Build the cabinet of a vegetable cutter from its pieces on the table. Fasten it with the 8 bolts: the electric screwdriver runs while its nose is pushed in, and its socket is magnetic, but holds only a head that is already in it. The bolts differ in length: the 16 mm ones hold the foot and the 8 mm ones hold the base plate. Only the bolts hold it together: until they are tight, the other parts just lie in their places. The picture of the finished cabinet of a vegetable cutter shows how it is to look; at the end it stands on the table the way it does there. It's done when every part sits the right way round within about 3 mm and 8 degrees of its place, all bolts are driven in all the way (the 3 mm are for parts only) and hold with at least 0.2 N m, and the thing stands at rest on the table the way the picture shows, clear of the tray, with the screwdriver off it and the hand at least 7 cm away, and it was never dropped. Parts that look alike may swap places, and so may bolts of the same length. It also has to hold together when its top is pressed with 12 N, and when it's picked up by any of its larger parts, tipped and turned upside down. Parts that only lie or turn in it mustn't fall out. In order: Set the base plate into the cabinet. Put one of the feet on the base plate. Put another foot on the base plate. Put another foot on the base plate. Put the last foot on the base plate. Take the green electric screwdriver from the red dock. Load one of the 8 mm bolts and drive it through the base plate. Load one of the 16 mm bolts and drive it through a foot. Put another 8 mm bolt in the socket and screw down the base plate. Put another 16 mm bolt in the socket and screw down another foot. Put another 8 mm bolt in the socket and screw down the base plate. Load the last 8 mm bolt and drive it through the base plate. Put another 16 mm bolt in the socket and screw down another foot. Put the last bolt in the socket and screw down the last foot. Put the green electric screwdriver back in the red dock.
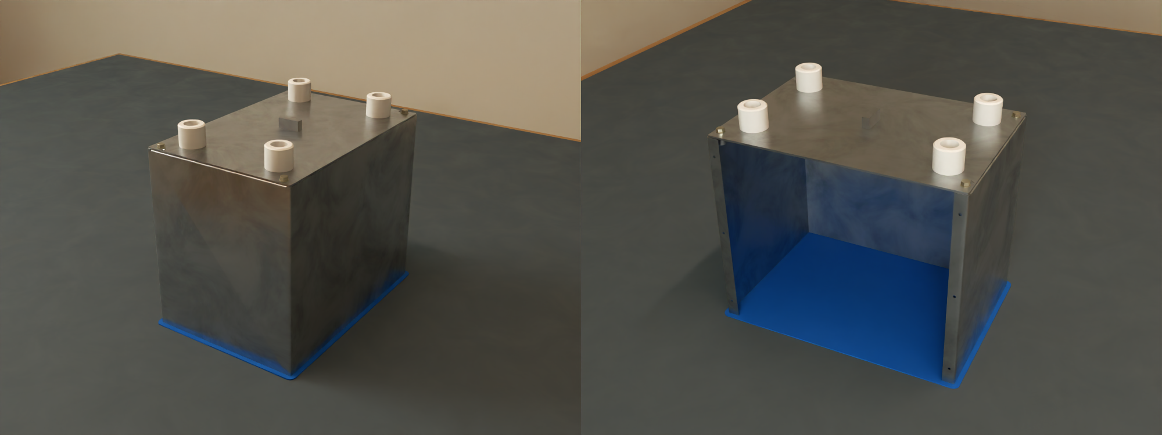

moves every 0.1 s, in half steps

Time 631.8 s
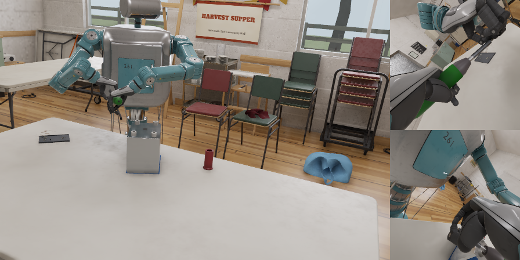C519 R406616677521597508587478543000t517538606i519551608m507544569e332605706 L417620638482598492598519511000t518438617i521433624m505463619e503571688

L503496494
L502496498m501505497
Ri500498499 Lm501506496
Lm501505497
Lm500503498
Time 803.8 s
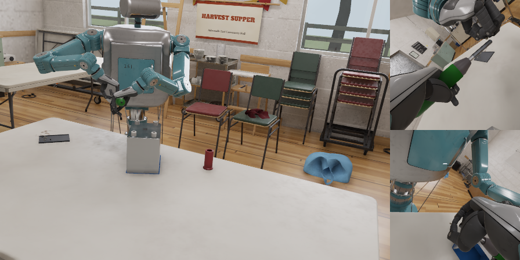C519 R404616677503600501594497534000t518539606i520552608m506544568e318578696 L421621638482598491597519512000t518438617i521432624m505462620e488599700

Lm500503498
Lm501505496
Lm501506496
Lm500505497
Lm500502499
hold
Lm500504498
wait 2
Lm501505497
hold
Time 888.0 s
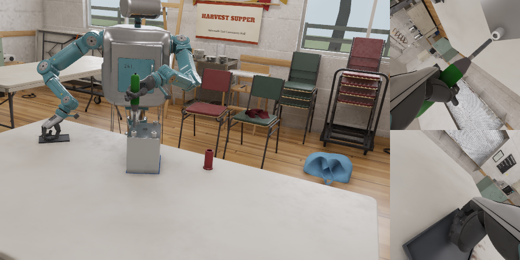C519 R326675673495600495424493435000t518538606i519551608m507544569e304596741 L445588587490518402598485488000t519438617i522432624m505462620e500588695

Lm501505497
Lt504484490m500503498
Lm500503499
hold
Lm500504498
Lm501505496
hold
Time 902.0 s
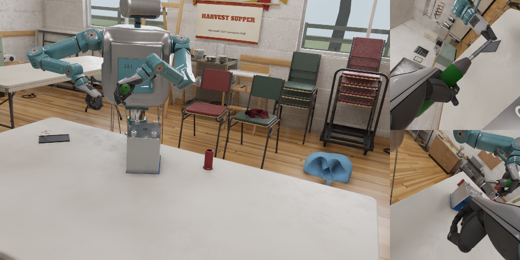C519 R385631676504600497592495462000t517538606i519551608m507544569e298577722 L428606624485596476598517507000t518438617i522432624m505462620e492586692

R538474502500462500500 L492548519521496504500
R536474502500462500500 L490548519519496504500
R536474502500464500500 L490546519517498504500
R536476500502464500500 L490540521513498505500
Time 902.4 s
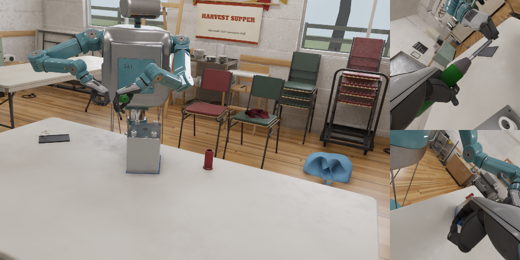C519 R392626676504600498599495485000t517538606i519551608m507544569e304580714 L426615628483598487598518511000t518438617i522432624m505462620e490590694

R536476502502462500500 L491530525508498503500
R538476502500462500500 L491518527506500501500
R538476502500464502500 L491508527
R536476500500464502500i501498498 L491506527
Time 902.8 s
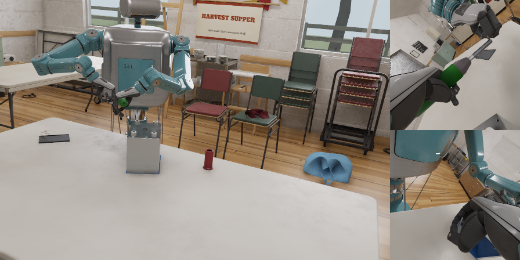C519 R401620676504600500599496516000t517538606i519551608m507544569e312582704 L424620634482598491597519512000t518438617i522432624m505462620e491595697

R534476500500466500500 L491504525
R532478502502470500500 L490502523
R520486502500480500500i500498499 L494498517
R508496501500492500500
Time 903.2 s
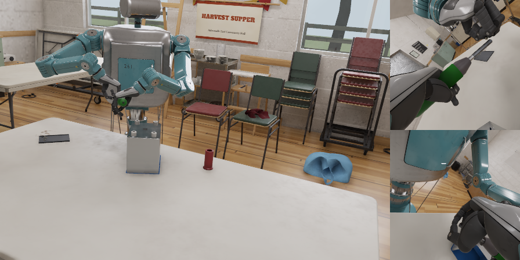C519 R407616677504600501594496534000t517538606i520551608m507544569e321583696 L423621638482598491597519512000t518438617i522432624m505462620e492598699

hold
hold
hold
hold
hold
hold
L500498500
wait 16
Lt504484491
hold
Lt504484490
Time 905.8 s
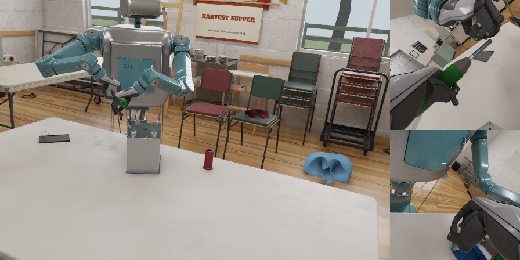C519 R407617677504600501594496534000t517538606i519551608m507544569e321583696 L422621638482598491597519512000t518438617i522432624m505462620e492598699

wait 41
Lm501506496
hold
Lm501505497
Lm500503499
hold
hold
Lm501505497
hold
hold
Lm500504497
Lm500504498
hold
Lm500504497
Lm501505496
hold
Lm500504498
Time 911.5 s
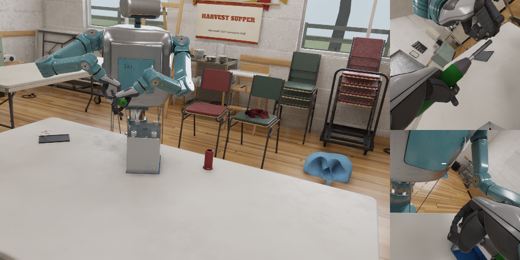C519 R407617677504600501594496534000t517538606i519551608m507544569e321583696 L422621638482598491597519512000t518438617i522432624m505462619e492598699

Lm500503499
hold
Lm500504498
hold
hold
Lm501505497
hold
Lt505484490
Lm500503498
Lm500503499
hold
Lm500505497
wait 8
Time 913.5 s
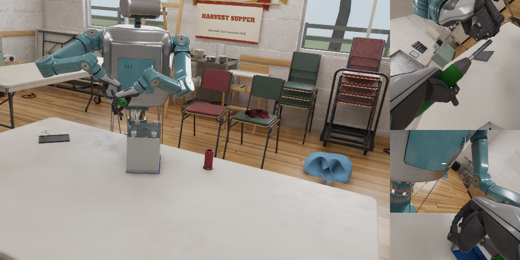C519 R407617677504600501594496534000t517538606i519551608m507544569e321583696 L422621638482598491597519512000t518438617i522432624m505462620e492598699

Rt501501500
hold
hold
hold
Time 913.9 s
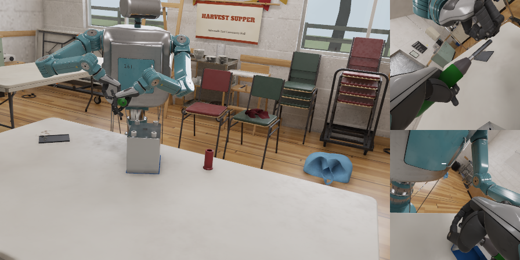C519 R407617677504600501594496534000t518538606i519551608m507544569e321583696 L422621638482598491597519512000t518438617i522432624m505462620e492598699

Rt500502499
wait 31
Lt504483490
Lm500504498
hold
Lt504483489
hold
hold
hold
hold
hold
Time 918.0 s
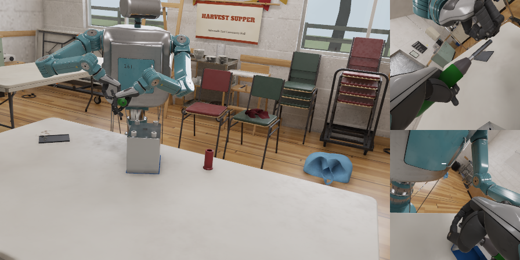C519 R407617677504600501594496534000t518538606i519551608m507544569e321583696 L422621638482598491597519512000t518438617i522432624m505462620e492598699

R500500500499500506500 L498496498
R500500500496504515500 L493494495
R502498502494506521500 L491494495
R502500502493506525500 L491494495m501505497
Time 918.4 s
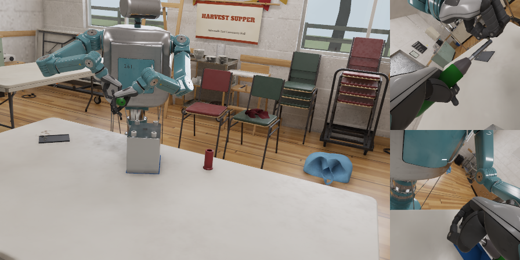C519 R406616677493600499595508531000t518538606i519551608m507544569e323581693 L421621637482598491597519512000t518438617i522432624m505462620e491597699

R502500502493506525500 L491494495
R502500502494506523500 L491492495
R502500500494506523500 L492492497m500503498
R502500500494504523500 L492494499
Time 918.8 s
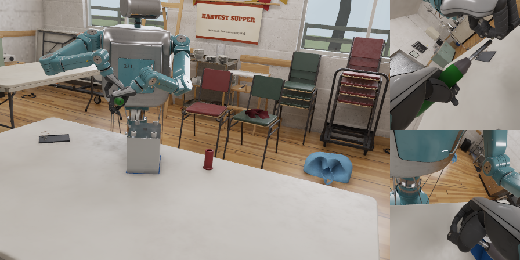C519 R406617676475597495593525527000t518538606i519551608m507544569e329579688 L419620636482598491597519512000t518437617i522432624m505462620e489596697

R502498502496502517500
Lt505484490m500505498
hold
Lm501505497
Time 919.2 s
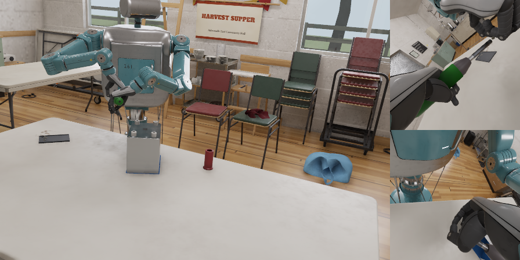C519 R406616677470595494592531526000t518538606i519551608m507544569e332577686 L419620636482598491597519512000t518438617i522432624m505462621e489596697

R500500500
hold
Lm500503498
Lm500503499
hold
Lm500505497
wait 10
Rt499502499
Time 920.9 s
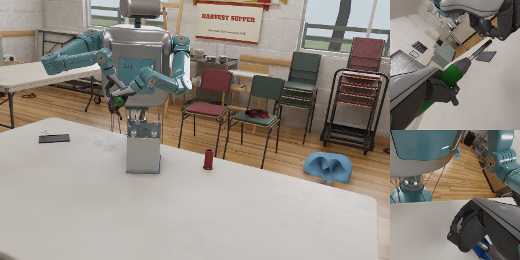C519 R406616677470595494592530526000t518538606i519551608m507544569e331577686 L419620636482598491597519512000t518438617i522432624m505462620e489596697

hold
hold
hold
hold
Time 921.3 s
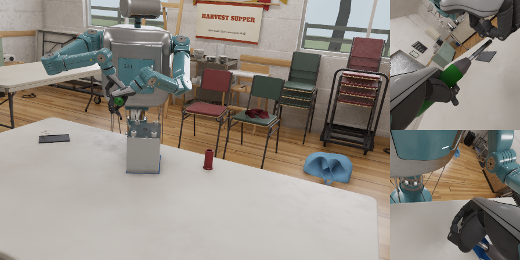C519 R406616677470595494592530526000t517538606i519551608m507544569e331577686 L419620636482598491597519512000t518438617i522432624m505462620e489596697

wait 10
Rt501502499
hold
hold
hold
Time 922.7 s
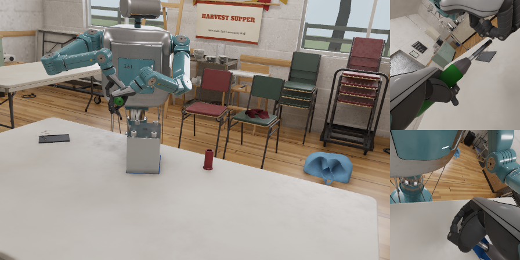C519 R406616677470595494592530526000t517538606i519551608m507544569e331577686 L419620636482598491597519512000t518438617i522432624m505462620e489596697

hold
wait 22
L498496504
L497496506
L497496508
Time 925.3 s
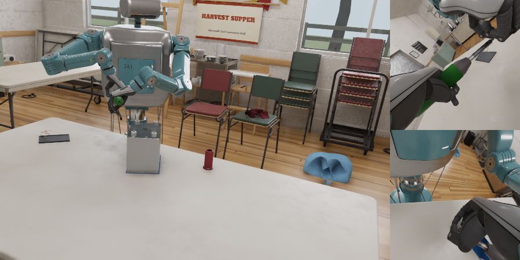C519 R406616677470595494592530526000t517538606i519551608m507544569e331577686 L418620637482598491597519512000t518438617i522432624m505462620e489596698

L499498508
hold
L498498502
L498498502
